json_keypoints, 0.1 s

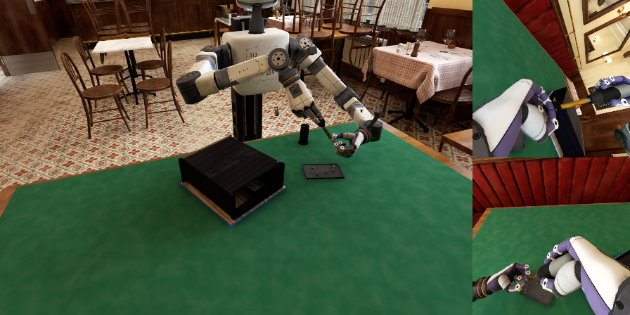R 613 8 1033, -1 61 -80, 94 -26 -21, 26, tips 15 22 124, 24 62 126, 7 64 126, -10 43 56, -22 42 51. L 604 88 907, -31 -94 13, -91 34 24, 0, tips 18 -39 106, 19 -51 108, 7 -45 64, -10 -42 58, -21 -41 52. Base. Camera 1361 -492 1441, -80 22 -55, 29 96 -4
{"right": {"points": [614.4, -65.2, 1128.2, 591.5, 13.5, 1037.7, 634.5, 1.5, 1027.9], "thumb": [14.5, 22.3, 124.0], "index": [23.7, 61.5, 125.8], "middle": [7.2, 64.4, 125.7], "ring": [-10.0, 42.9, 55.9], "little": [-21.9, 41.5, 50.9]}, "left": {"points": [641.5, 201.2, 891.3, 594.7, 91.8, 909.3, 612.9, 85.0, 904.5], "thumb": [17.9, -38.9, 106.2], "index": [19.1, -51.4, 108.0], "middle": [6.7, -44.6, 64.3], "ring": [-10.0, -42.1, 57.6], "little": [-21.3, -41.2, 52.0]}, "base": [0.0, 0.0, 0.000]}

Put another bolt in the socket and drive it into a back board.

{"right": {"points": [614.4, -65.3, 1129.8, 598.2, 11.2, 1037.5, 627.4, 3.6, 1031.2], "thumb": [18.5, 48.3, 117.0], "index": [21.9, 51.5, 122.6], "middle": [5.8, 50.3, 118.9], "ring": [-10.1, 42.6, 55.9], "little": [-21.5, 41.5, 51.0]}, "left": {"points": [642.3, 199.5, 891.5, 595.2, 90.4, 910.5, 613.3, 83.5, 905.5], "thumb": [18.8, -43.8, 103.3], "index": [20.2, -47.4, 105.9], "middle": [6.7, -44.7, 64.2], "ring": [-10.1, -42.2, 57.5], "little": [-20.9, -41.2, 51.8]}}
